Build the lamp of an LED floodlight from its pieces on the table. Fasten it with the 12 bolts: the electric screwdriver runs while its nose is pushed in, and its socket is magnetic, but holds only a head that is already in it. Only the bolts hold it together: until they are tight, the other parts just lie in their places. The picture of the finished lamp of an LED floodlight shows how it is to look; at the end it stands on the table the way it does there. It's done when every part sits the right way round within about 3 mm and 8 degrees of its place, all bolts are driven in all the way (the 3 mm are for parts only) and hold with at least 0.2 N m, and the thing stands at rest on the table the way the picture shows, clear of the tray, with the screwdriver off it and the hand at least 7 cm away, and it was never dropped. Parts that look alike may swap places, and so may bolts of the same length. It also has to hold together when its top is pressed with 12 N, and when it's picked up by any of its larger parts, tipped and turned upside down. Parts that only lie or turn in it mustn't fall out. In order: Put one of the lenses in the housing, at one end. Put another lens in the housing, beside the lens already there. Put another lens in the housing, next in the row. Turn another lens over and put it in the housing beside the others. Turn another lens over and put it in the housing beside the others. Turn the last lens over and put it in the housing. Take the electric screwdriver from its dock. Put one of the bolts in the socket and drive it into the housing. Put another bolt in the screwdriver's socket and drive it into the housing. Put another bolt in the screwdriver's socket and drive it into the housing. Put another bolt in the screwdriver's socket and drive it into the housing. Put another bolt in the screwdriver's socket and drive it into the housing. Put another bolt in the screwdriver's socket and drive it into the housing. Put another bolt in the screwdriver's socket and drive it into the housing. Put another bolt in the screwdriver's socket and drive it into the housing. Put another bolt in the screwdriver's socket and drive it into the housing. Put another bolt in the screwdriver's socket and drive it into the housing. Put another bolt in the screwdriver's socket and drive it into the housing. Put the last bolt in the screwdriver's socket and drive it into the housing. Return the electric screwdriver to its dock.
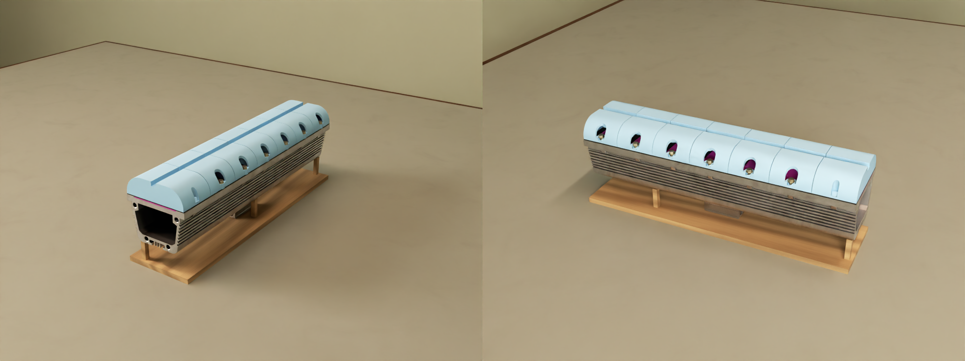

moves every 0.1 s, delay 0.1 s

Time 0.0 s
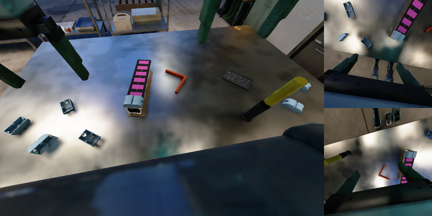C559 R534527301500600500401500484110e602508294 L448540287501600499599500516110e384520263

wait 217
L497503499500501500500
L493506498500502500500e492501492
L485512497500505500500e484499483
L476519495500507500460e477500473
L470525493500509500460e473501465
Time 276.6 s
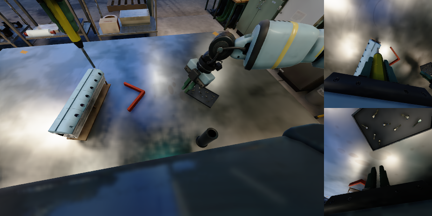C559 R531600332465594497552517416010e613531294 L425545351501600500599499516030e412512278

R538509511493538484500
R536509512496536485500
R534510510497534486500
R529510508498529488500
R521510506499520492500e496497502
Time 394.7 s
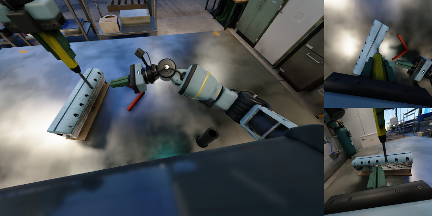C559 R452579322403516484484499599002e574583296 L426554327501600500599499516029e386515263

hold
hold
hold
hold
L500504500
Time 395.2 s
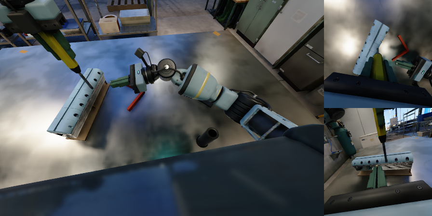C559 R452579322403516484484499599002e574583296 L426554327501600500599499517029e386515263

hold
hold
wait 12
L500503500
L500501500
L499496500
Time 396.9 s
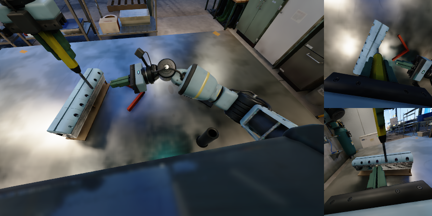C559 R452579322403516484484499599002e574583296 L426554327501600500599499516029e386515263

L499491500
L500483500
L502476500
L507476500
L514478500
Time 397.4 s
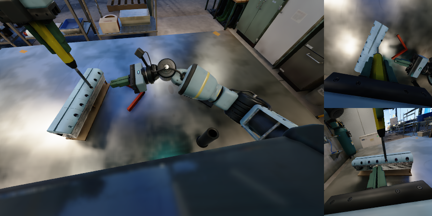C559 R453579322403516484484499599002e574582296 L426548327501600500599499516029e388513263

L523478499e515485506
L532478498
L537481497
R501500500 L537485496
L533489496e519490506
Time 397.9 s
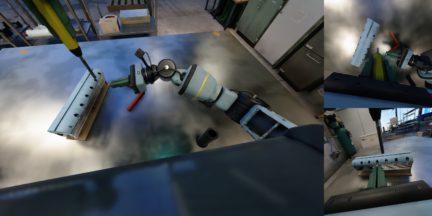C559 R452579322403516484484499599002e574583296 L440537327501600500599499516029e397506267

L525493496
L517496498
L509498499
L503501499
hold
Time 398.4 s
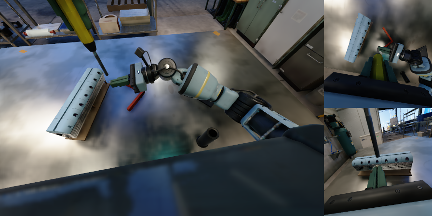C559 R453578322403516484484499599002e574582296 L452533325501600500599499516029e404502270

hold
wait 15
L500500499
L500503497
L501506495
L501506495
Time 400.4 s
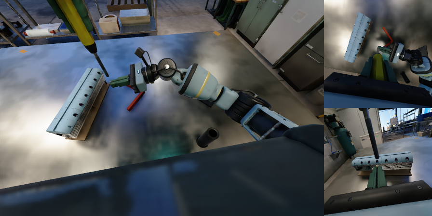C559 R453578322403516484484500599002e574582296 L452534324501600500599499516029e403503269

L501506497
L501506499
L500506500
L500505501
L500504500
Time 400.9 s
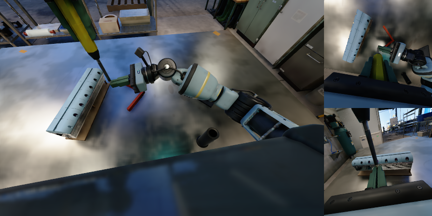C559 R453578322403516484484500599002e574582296 L452538323501600500599499516029e401505269

R500499500 L500503499
L500504499
L500504499
L500504500
L500505500
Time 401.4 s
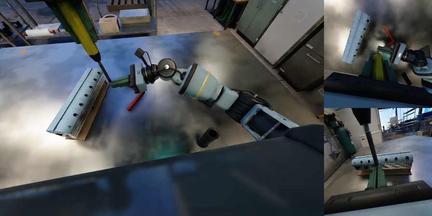C559 R453579322403517484484500599002e574582296 L452539323501600500599499516029e401506269

hold
L500504499
hold
L501502500
L500500500
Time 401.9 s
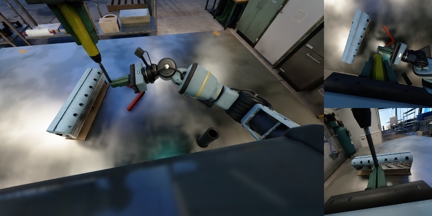C559 R453579322403517485484499599002e574582296 L452540323501600500599499516029e400506269

L500499499
L500498499
hold
hold
hold
